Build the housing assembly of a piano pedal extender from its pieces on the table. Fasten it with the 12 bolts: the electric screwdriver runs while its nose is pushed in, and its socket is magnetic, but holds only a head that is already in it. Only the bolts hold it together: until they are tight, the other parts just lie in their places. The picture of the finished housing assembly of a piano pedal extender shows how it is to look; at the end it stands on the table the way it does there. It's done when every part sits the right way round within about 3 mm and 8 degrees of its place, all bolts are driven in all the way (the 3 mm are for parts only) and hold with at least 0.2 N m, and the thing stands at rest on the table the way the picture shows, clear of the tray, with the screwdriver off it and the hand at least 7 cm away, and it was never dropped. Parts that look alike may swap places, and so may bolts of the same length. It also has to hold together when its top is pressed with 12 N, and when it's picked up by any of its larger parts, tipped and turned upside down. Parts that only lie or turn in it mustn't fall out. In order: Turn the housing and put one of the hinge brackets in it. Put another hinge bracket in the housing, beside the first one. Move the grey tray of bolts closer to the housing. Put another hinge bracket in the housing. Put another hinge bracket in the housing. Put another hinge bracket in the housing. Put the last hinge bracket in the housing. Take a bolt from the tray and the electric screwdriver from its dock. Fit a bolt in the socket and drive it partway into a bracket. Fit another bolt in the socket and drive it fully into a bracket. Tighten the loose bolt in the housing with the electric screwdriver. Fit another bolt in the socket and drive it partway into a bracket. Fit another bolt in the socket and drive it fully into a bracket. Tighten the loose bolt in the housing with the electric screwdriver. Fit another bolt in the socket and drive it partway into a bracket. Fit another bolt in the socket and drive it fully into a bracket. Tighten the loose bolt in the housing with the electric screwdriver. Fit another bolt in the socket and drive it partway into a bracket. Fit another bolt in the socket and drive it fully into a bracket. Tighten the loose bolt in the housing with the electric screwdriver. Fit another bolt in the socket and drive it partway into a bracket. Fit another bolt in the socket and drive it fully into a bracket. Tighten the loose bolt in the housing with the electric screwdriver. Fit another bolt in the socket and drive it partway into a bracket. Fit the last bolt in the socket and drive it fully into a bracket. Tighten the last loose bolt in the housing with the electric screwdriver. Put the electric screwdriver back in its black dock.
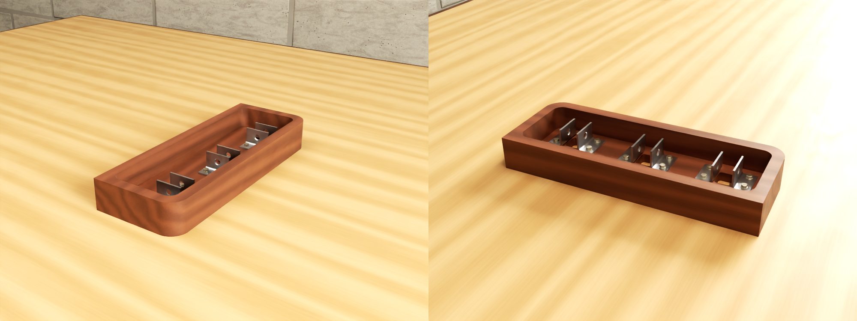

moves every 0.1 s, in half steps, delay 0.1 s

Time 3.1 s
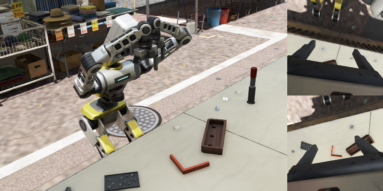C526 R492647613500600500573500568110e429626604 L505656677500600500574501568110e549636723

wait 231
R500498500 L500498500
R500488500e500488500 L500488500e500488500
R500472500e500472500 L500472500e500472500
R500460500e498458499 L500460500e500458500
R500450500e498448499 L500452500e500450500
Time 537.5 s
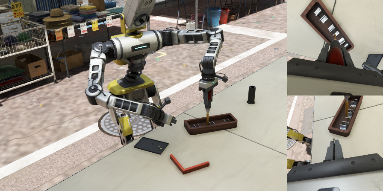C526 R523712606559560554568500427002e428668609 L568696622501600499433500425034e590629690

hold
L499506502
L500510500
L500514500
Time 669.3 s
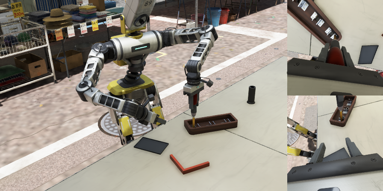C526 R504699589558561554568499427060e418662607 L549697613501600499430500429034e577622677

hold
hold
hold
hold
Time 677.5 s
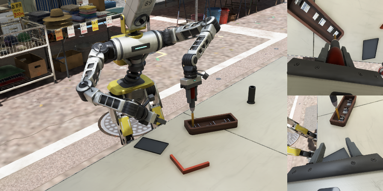C526 R504699589558561554568499427060e418662607 L548693621503599489422495437034e582613686

L502502483514504503500
L500504491
L501502498503500499500
hold
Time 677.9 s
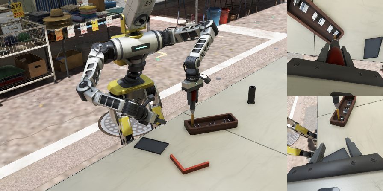C526 R504699589558561554568499427060e418662607 L548694618501600498421500439034e579616680

L500498500
hold
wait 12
L500502500
L498506499
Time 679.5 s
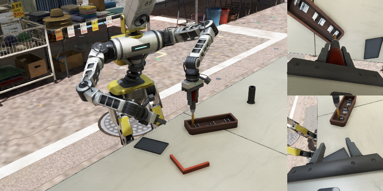C526 R504699589558561554568499427060e418662607 L548694618502600498421500439034e578616680

L498508499
L498508499
hold
hold
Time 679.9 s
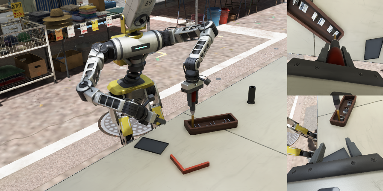C526 R504699589558561554568499427060e418662607 L548695617502600498421500439034e578617679

hold
hold
hold
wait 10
L500500500
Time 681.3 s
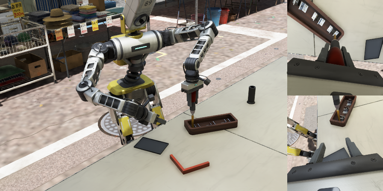C526 R504699589558561554568499427060e418662607 L548695617502600498421500439034e578617679

L499496502
L499494502
hold
L500498500
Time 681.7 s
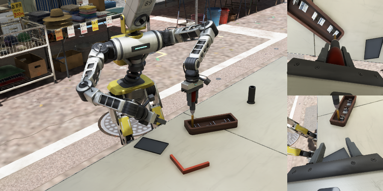C526 R504699589558561554568499427060e418662607 L548695618502600498421500439034e578617679

L502506501
L501508503
L499504502
L500500500502500501500
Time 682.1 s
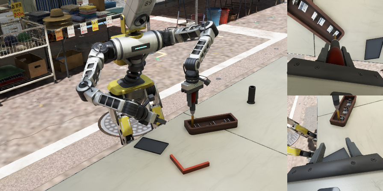C526 R504699589558561554568499427060e418662607 L548696618501600498421500439034e578617679

hold
hold
hold
hold
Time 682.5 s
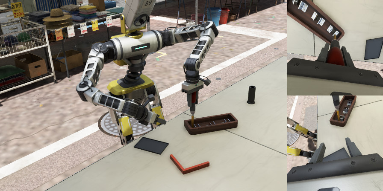C526 R504699589558561554568499427060e418662607 L548696618501600499421500439034e578617679

hold
hold
hold
hold
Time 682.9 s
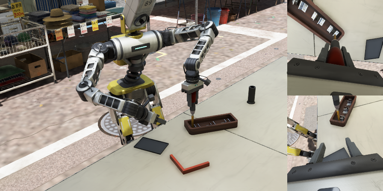C526 R504699589558561554568499427060e418662607 L548696618501600498421500439034e578617679

hold
hold
hold
hold
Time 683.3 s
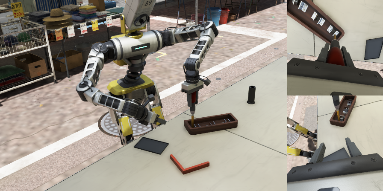C526 R504699589558561554568499427060e418662607 L548696618501600498421500439034e578617679

hold
hold
hold
hold
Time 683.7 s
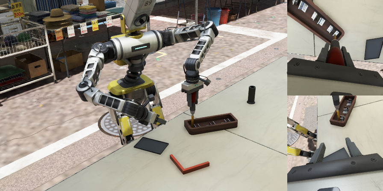C526 R504699589558561554568499427060e418662607 L548696618501600498421500439034e578617679

hold
hold
hold
hold
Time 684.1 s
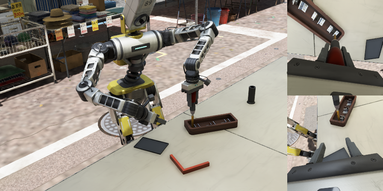C526 R504699589558561554568499427060e418662607 L548696618501600498421500439034e578617679

hold
hold
hold
hold
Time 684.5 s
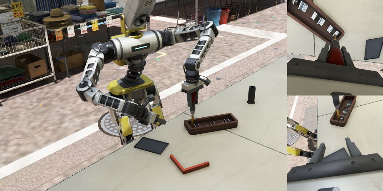C526 R504699589558561554568499427060e418662607 L548696618501600498421500439034e578617679

hold
hold
hold
hold
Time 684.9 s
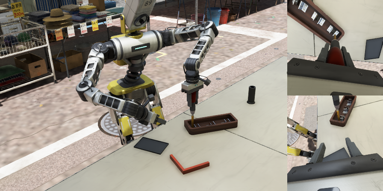C526 R504699589558561554568499427060e418662607 L548696618501600498421500439034e578617679

hold
hold
hold
hold
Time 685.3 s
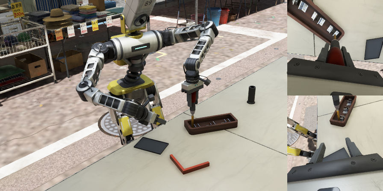C526 R504699589558561554568499427060e418662607 L548696618501600498421500439034e578617679

hold
hold
hold
hold
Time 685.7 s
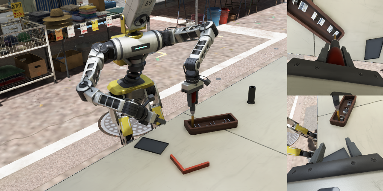C526 R504699589558561554568499427060e418662607 L548696618501600498421500439034e578617679

hold
hold
hold
hold
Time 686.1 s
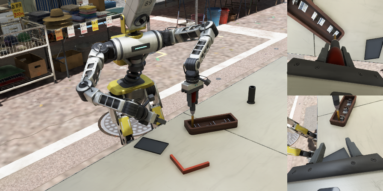C526 R504699589558561554568499427060e418662607 L548696618501600498421500439034e578617679

hold
hold
hold
hold
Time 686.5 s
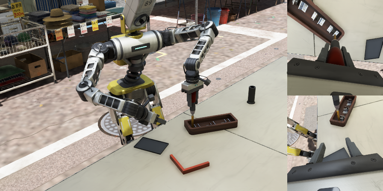C526 R504699589558561554568499427060e418662607 L548696618501600498421500439034e578617679

L499502502
L500504500
L500508500
L500512500
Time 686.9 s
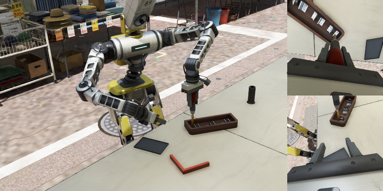C526 R504699589558561554568499427060e418662607 L548696618501600499421500439034e578617679

L500514500
hold
L500510500
hold
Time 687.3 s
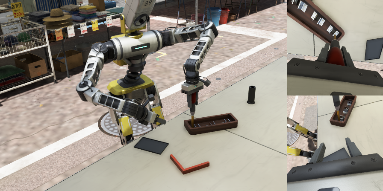C526 R504699589558561554568499427060e418662607 L548697618501600499421500439034e578618679

hold
hold
hold
hold
